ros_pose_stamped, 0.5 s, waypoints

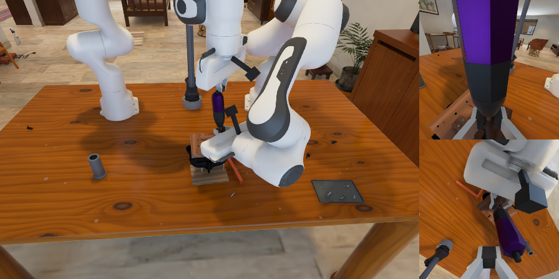R 476 86 339, 0 0 -100, 79 -61 0, 0. L 506 87 208, -86 -49 -15, -50 86 8, 11. Camera 1118 3 669, -78 6 -63, 7 100 1
right_pose: {position: {x: 0.4759, y: 0.0856, z: 0.3395}, orientation: {x: -0.899, y: -0.439, z: 0.002, w: 0.001}}
right_gripper: {position: 0.0000}
left_pose: {position: {x: 0.5060, y: 0.0869, z: 0.2081}, orientation: {x: 0.222, y: -0.725, z: 0.140, w: 0.637}}
left_gripper: {position: 0.0106}

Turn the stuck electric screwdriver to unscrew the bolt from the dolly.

right_pose: {position: {x: 0.4778, y: 0.0760, z: 0.3404}, orientation: {x: -0.899, y: -0.439, z: 0.001, w: 0.001}}
left_pose: {position: {x: 0.5060, y: 0.0851, z: 0.2095}, orientation: {x: 0.345, y: -0.673, z: 0.262, w: 0.599}}
left_gripper: {position: 0.0004}
